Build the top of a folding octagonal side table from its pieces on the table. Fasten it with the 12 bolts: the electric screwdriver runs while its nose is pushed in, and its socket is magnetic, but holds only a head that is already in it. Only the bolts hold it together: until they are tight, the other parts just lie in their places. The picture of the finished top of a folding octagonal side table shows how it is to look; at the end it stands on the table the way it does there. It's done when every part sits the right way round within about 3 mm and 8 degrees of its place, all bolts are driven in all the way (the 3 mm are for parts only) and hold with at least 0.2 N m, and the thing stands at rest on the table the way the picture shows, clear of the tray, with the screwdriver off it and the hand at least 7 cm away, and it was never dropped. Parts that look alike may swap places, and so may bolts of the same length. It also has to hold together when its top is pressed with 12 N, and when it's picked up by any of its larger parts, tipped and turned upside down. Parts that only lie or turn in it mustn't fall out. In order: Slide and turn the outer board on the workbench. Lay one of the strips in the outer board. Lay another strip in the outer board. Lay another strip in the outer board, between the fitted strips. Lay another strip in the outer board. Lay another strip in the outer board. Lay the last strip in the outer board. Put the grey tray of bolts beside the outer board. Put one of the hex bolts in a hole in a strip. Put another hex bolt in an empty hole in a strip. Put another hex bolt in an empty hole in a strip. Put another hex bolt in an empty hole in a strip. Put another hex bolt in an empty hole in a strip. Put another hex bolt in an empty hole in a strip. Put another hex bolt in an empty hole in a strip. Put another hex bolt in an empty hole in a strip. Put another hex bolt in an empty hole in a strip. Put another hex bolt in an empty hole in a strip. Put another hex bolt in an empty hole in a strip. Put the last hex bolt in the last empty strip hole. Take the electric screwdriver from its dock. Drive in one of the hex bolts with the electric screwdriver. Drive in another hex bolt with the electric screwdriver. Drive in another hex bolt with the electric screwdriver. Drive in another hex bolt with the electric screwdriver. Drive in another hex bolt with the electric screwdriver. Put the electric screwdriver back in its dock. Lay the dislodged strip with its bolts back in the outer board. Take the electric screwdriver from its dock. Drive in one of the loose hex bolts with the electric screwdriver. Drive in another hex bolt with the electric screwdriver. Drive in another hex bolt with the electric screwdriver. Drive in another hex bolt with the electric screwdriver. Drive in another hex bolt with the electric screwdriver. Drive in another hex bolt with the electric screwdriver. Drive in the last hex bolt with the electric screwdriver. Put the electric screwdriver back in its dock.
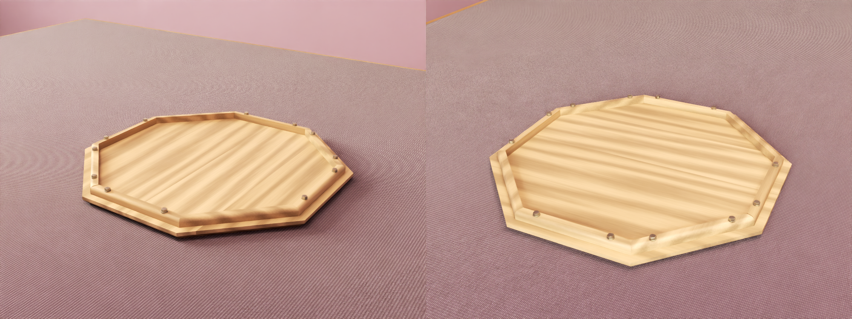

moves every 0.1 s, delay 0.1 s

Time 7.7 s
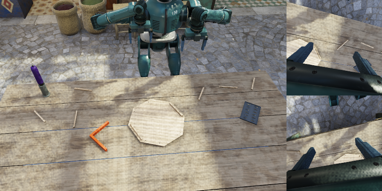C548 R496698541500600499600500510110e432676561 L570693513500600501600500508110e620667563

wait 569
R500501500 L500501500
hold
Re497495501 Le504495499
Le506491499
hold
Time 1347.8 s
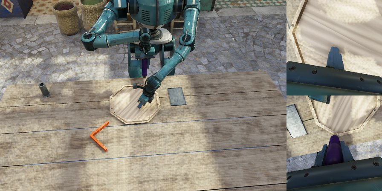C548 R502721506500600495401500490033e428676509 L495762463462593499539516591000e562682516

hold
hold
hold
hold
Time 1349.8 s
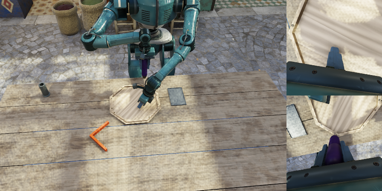C548 R502722506500600496401500490033e428676510 L495762463462593499539516591000e562682516

hold
hold
hold
hold
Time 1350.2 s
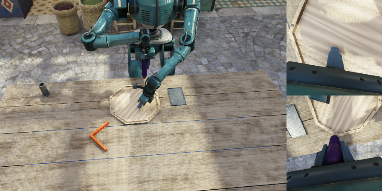C548 R502722506500600496401500490033e428676510 L495762463462593499539516591000e562682516

hold
hold
hold
hold
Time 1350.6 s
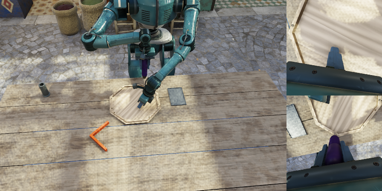C548 R502722506500600495401500489033e428676510 L495762463462593499539516591000e562682516

hold
hold
hold
hold
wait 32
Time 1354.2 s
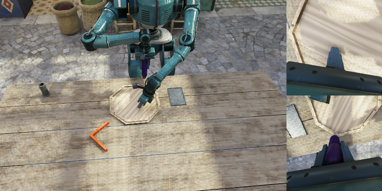C548 R502722506500600496401500490033e428676510 L495762463462593499539516591000e562682516

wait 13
R499502499
R499498499
R498493499
R495484499
R487477498
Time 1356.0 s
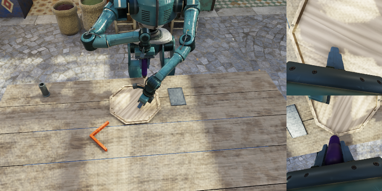C548 R501717506501600496401500490033e427675510 L495762463462593500539516591000e562682515

R473482497
R459491495
R451496495
R449497494 L500504500
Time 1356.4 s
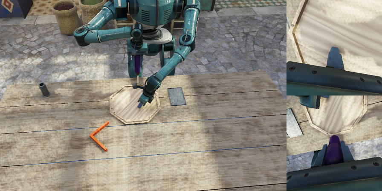C548 R484714504501600495400500490033e413671518 L495762463462593500539516591000e562682515

R448498494 L500500499
R448498493 L502494499
R448498492 L509485500499500499500
R450497491 L519479501500500497500
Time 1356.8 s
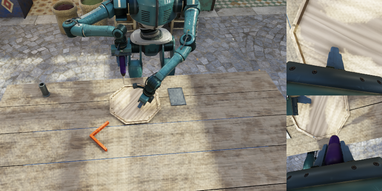C548 R462713501501600496401500490033e396667535 L497758463463593499539517590000e566680514

R451496491 L533482499500500495500
R451496491 L543487499501500494500
R451496491 L550489500501500493500
R451495490 L552489501501500493500
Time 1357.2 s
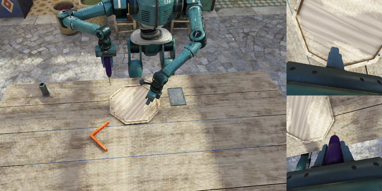C548 R444712498501600496401500490033e388663551 L513753463471596500540513591000e580672512

R451493490 L551489501500500493500e533479501
R451493490e493493524 L549489502501500493500
R451494491 L548488503501500492500
R450495491 L549490503501500492500
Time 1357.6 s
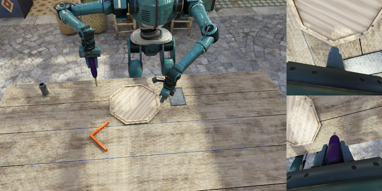C548 R423710493501600496401500490033e385659561 L534748464481598500541508591000e593664513

R450493491 L550488501501500492500
R451493492 L551490501501500493500e525484508
R450492493e499499508 L550489501500500493500
R449492494 L548490502500500493500e522486509
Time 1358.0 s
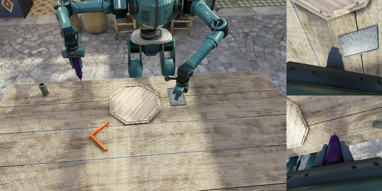C548 R402707490500600496401500490033e384657566 L555743464491600500542504591000e605657517

R449492496 L541492502501500493500
R450490496 L532491500501500495500
R450492498 L522496501501500497500
R451492498 L514497500500500498500
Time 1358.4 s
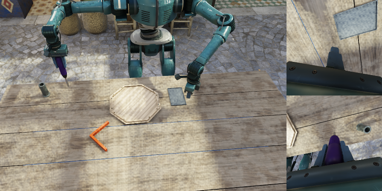C548 R378704488500600496400500490033e384657566 L569740465498600501542500591000e611654520

R451491499
R451491501
R452491502
R454491503
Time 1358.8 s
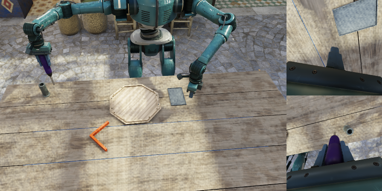C548 R360701489500600496400500490033e385658562 L570740465499600501542499591000e612654520

R460492502
R468494502
R479495502
R488496501
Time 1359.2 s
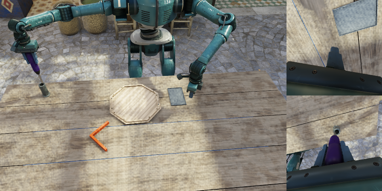C548 R346699490501600496400500490033e387659555 L570740465499600501542499591000e612654520

R495498500
hold
hold
hold
hold
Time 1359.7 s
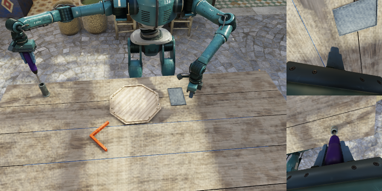C548 R345699490500600496400499490033e387659554 L570740465499600501542499591000e612654520

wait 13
R501502500
R501506499
R501511500
R501514500500500499500
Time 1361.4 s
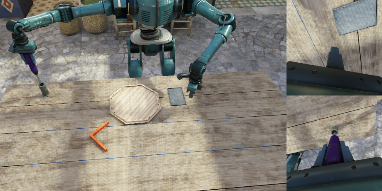C548 R345702490500600496401499490033e387660554 L570740465499600501542499591000e612654520

R500516500
R500517500
R501521501
R500524502
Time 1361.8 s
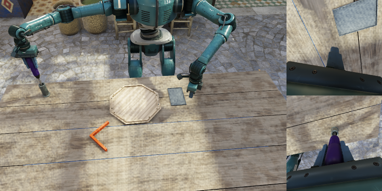C548 R345711490501600496401500490033e386661555 L570740465499600501542499591000e612654520

R500526501
R500524500
R501518500
R501512500
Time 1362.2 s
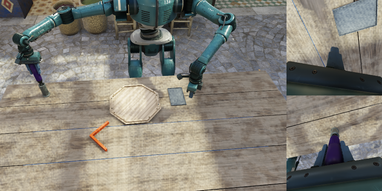C548 R345720490501600496400500490033e386663556 L570740465499600501542499591000e612654520

R500508500
R500506500
R500505501
R501505501
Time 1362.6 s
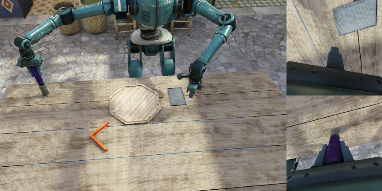C548 R345724490501600496400500490033e386664556 L570740465499600501542499591000e612654520

hold
hold
hold
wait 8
R501500500500500500517
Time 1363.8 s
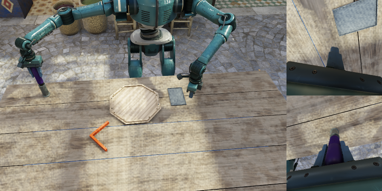C548 R345725490500600496400500490033e386664556 L570740465499600501542499591000e612654520

hold
hold
hold
hold
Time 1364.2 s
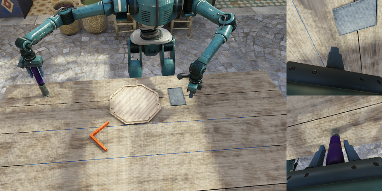C548 R345725490500600496401499490050e386664556 L570740465499600501542499591000e612654520

R499497500
R499493500
R500485500
R500476500
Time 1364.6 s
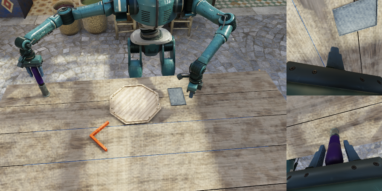C548 R345723490500600496401500490050e386663556 L570740465499600501542499591000e612654520

R500467501
R501462501
R500463501
R499468502
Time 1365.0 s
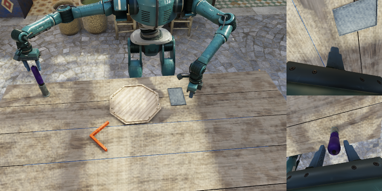C548 R345709491500600496400499490050e386661556 L570740465499600501542499591000e612654520

R500478502
R500486501
R500493500
hold
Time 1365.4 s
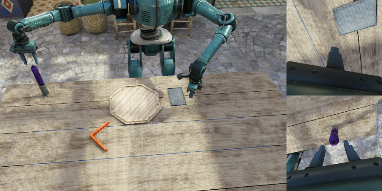C548 R345700491500600496400500490050e386660555 L570740465499600501542499591000e612654520

hold
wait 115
L500500500500500500540
hold
hold
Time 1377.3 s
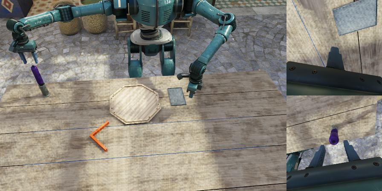C548 R345700491500600496400500490050e386660555 L570740465499600501542499591009e612654520

hold
hold
hold
hold
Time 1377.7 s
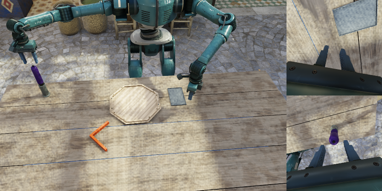C548 R345700491500600496400500490050e386660555 L570740465499600501542499591040e612654520

hold
hold
hold
hold
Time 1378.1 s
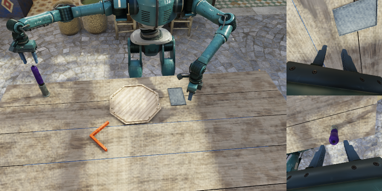C548 R345700491500600496400500490050e386660555 L570740465499600501542499591040e612654520

hold
hold
hold
hold
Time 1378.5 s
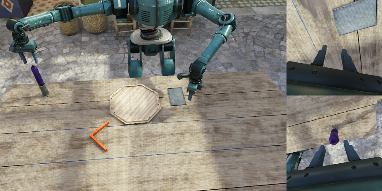C548 R345700491500600496400500490050e386660555 L570740465499600501542499591040e612654520

done
